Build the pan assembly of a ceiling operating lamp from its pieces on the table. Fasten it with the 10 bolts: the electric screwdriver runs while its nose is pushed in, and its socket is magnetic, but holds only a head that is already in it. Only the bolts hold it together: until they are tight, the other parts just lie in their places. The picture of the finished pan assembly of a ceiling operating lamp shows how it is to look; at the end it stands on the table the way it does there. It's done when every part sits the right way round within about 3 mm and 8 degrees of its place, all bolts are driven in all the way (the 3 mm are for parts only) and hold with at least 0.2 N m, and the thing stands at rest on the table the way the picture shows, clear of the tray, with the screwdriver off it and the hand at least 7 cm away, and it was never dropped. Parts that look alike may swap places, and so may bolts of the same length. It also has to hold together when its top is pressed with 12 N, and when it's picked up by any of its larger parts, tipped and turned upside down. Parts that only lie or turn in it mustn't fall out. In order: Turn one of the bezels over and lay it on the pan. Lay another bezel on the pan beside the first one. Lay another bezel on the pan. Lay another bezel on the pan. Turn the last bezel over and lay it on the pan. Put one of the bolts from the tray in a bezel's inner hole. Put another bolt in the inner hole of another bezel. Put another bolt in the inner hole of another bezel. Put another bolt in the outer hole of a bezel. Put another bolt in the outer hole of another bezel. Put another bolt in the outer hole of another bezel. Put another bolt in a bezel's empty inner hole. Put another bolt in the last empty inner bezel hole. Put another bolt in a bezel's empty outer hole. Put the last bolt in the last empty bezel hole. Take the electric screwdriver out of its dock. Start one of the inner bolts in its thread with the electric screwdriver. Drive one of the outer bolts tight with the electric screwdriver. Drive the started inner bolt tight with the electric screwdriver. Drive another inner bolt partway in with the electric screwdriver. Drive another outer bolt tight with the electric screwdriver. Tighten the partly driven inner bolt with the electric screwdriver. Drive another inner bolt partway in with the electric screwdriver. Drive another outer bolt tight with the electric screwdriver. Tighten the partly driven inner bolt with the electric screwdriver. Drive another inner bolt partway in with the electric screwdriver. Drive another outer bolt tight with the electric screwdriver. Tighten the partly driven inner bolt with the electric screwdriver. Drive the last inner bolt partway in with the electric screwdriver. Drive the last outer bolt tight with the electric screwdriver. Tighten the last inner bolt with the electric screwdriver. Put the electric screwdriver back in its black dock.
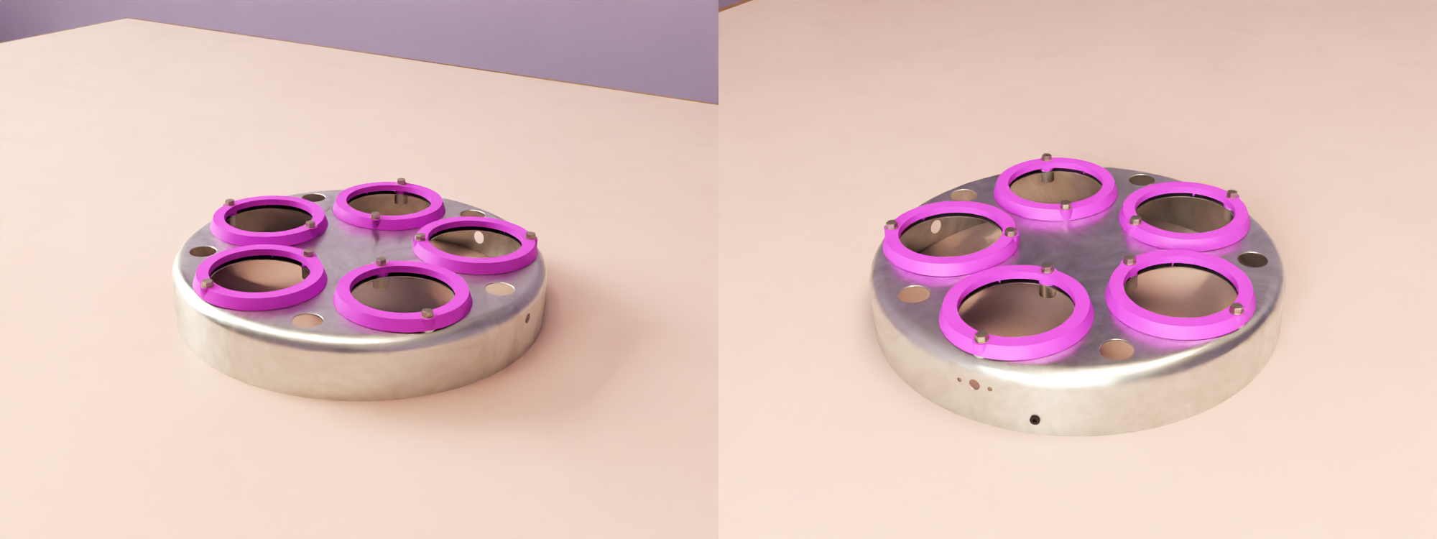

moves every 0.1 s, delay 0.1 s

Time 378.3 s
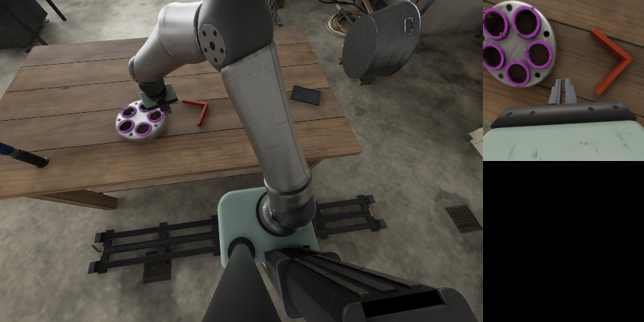C566 R418632364482596522587505550006e497530312

R460503472508501505500
R462504473508501504500
R466507477507501503500
R473510483505501503500
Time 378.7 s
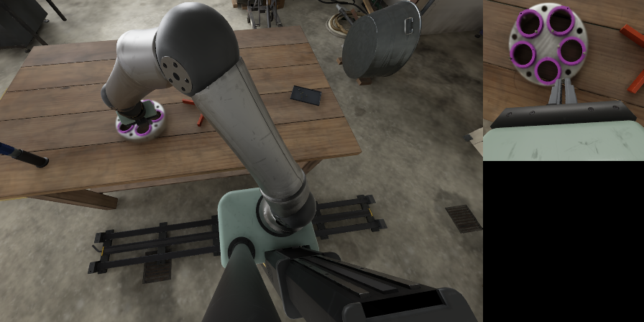C566 R401634352477591533587505548006e485532303

R485512491503501502500
R495513496
R500510498
R501506499
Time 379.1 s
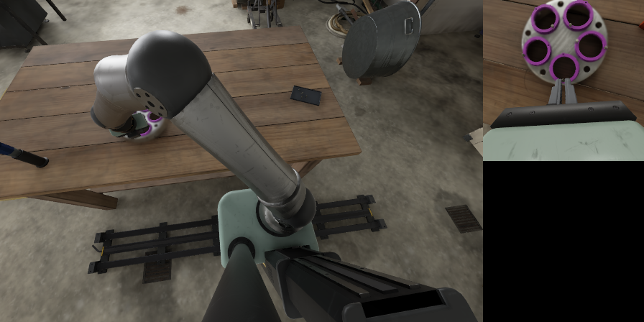C566 R393639347474589538588505548006e478535298

hold
hold
hold
hold
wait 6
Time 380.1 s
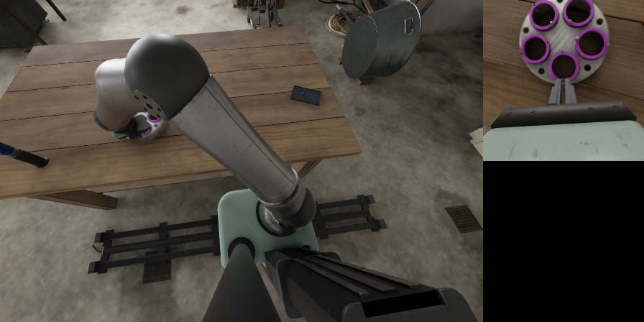C566 R393641347475589538588505548006e477535298

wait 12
R500501500
R501504499
R502506499
R501505499
R500504499
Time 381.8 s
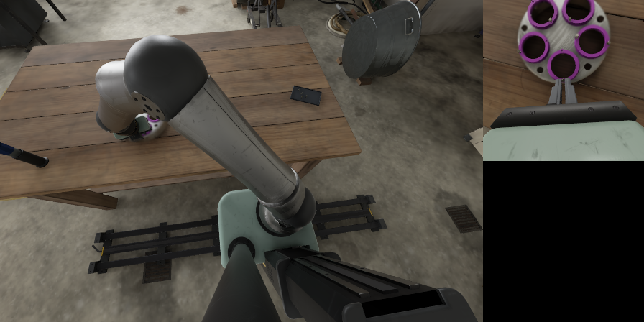C566 R394642347474589538588505548006e477536298

hold
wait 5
R500500501
hold
R500500501
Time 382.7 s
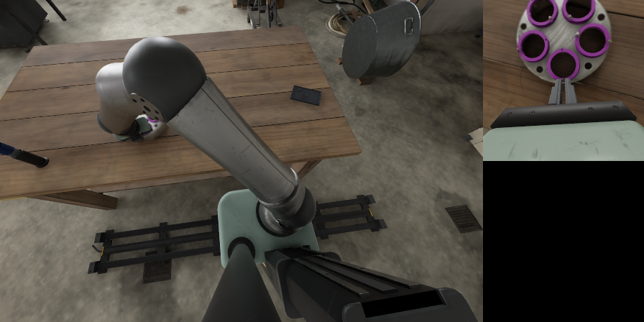C566 R394643346474589538588505548006e476536298

hold
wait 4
R500501500
R500503500
R500504500
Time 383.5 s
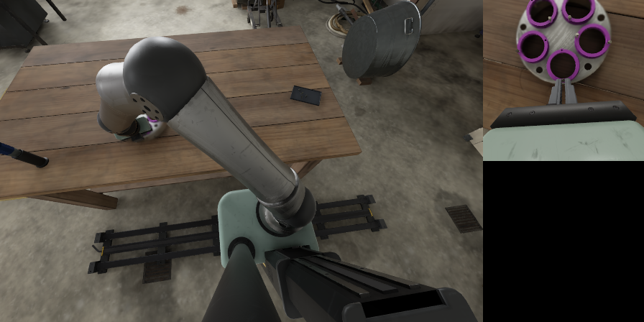C566 R394644347475589538588505548006e476536298

R500504500
hold
hold
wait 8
R499502499
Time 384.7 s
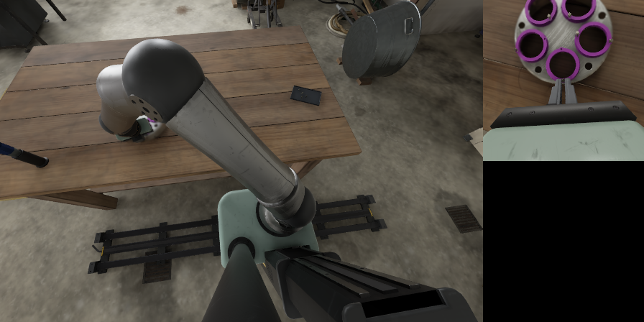C566 R394645347474589538588505548006e476537298

R499503499
R500503500
R500503500
R500503500500500500500
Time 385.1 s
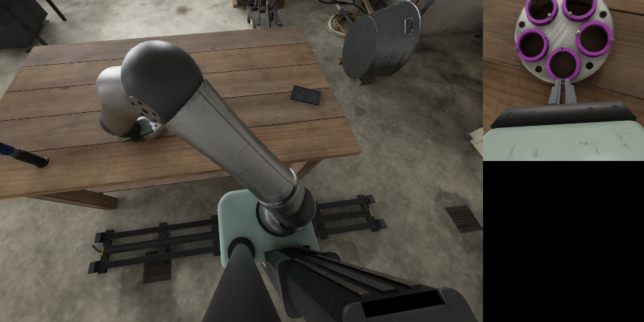C566 R393645347474589538588505548006e475537298

hold
R499503500
R499502499
R501502498
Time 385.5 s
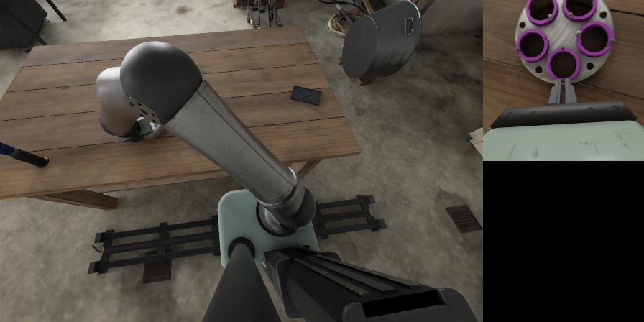C566 R393645347474588539588505548006e475537297

hold
R502502499
R502502501
hold
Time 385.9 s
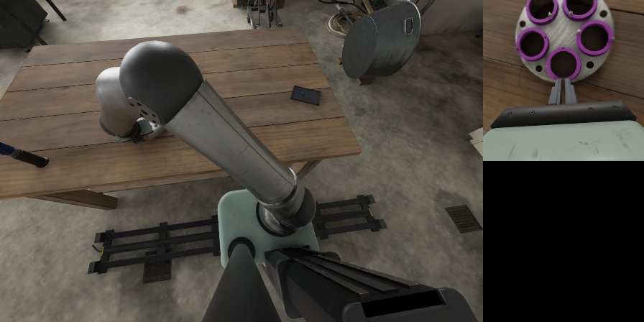C566 R393645346474588539588505548006e475537297

R500501502
R500502501
R499501500
hold
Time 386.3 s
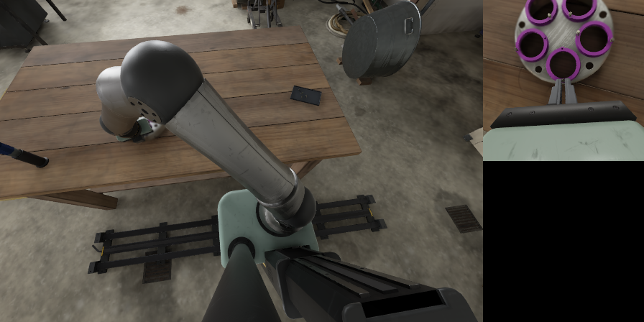C566 R393645347474589538588505548006e475537297

R500500499
hold
hold
hold
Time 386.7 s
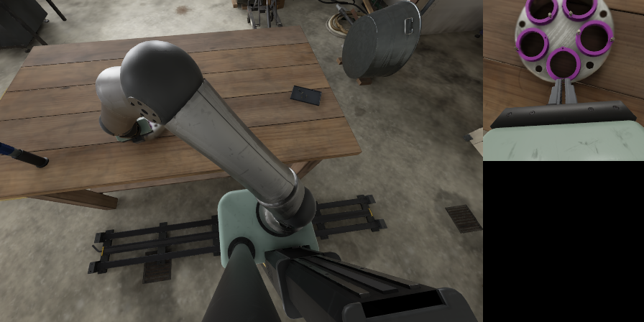C566 R393645346474589538588505548006e475537297

hold
hold
R500500500500500500514
R500500500500500500504
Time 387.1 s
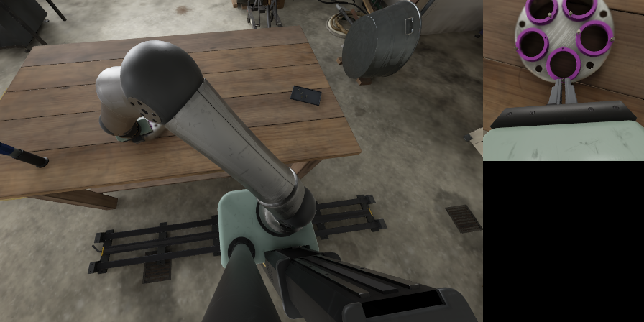C566 R393645346474589538588505548011e475537297

hold
hold
hold
hold
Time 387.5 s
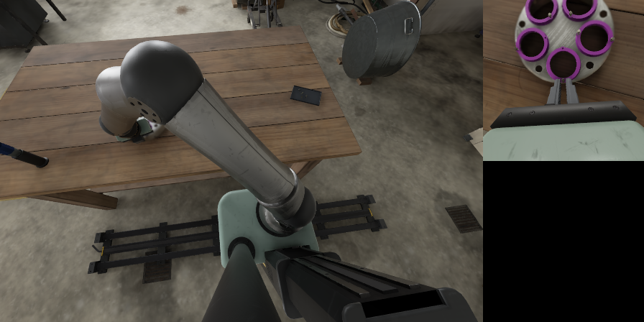C566 R393645346474589538588505548010e475537297

hold
hold
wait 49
R500499500
R500494501
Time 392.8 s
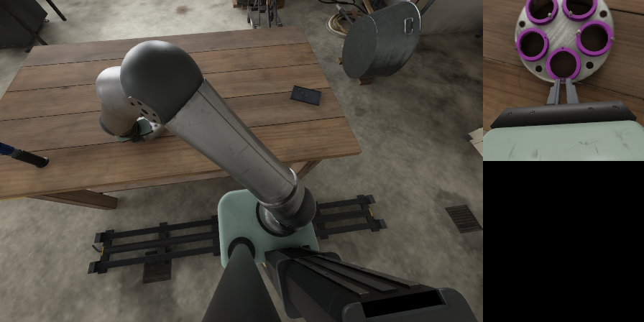C566 R393645346474589538588505548010e475537297

R501487501
R501481501497500498500
R500476500493501495500
R500476501490501492500
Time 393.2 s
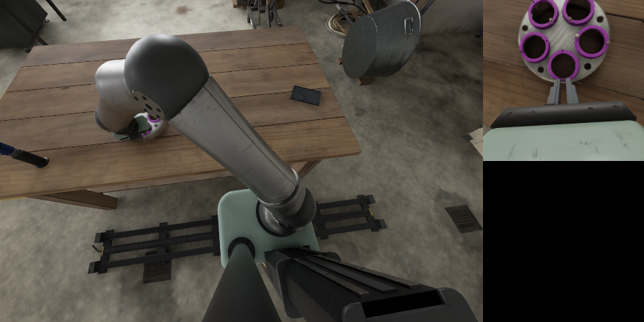C566 R394639347476590536588504547010e479535300

R500480500488501491500
R500488500490501493500
R500493500494500496500
R500497499497500498500
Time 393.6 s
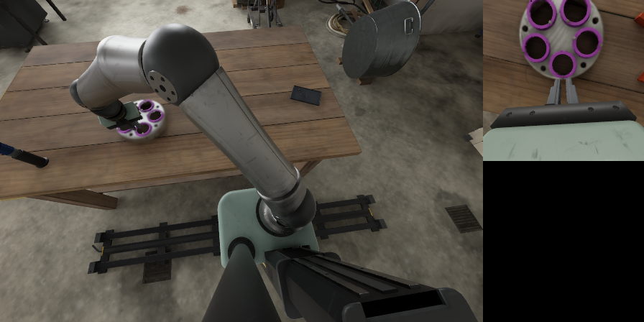C566 R394631347487596523589502545010e480537305

hold
hold
hold
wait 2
B500492500
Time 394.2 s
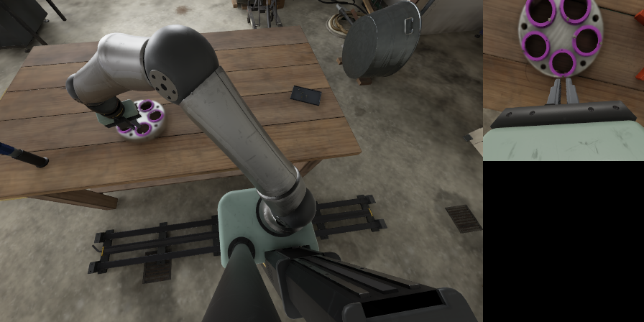C566 R394631346488597520589501545010e480538306

B500477500
B500461500
B500453500
B500454501
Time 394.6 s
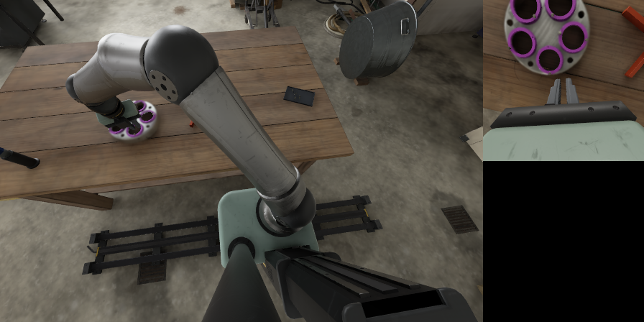C566 R394631346488597520589501545010e477538306

B500464501
B500480500
hold
hold
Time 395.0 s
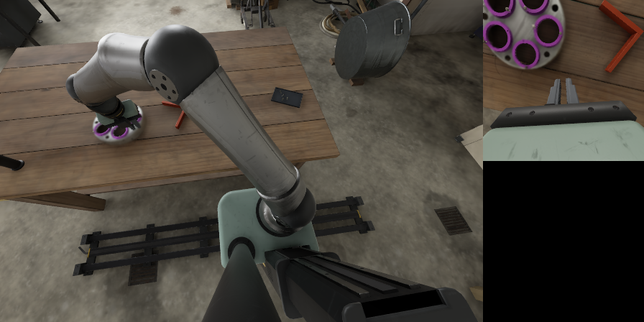C566 R394630346488597520589501545010e479538306

hold
hold
hold
hold
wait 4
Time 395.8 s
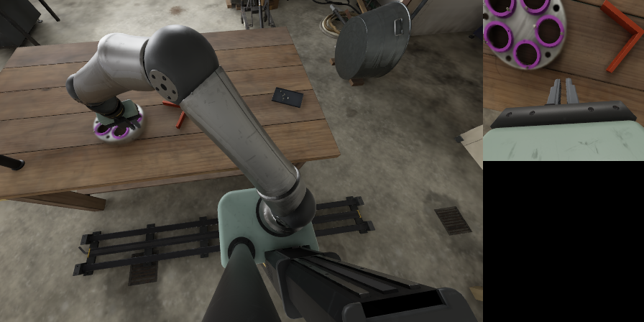C566 R394631346488597520589501545010e480538306

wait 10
R501500500
R504500500499501500500
R509500500498502499500
R520501501496505498500
R532502501494508498505
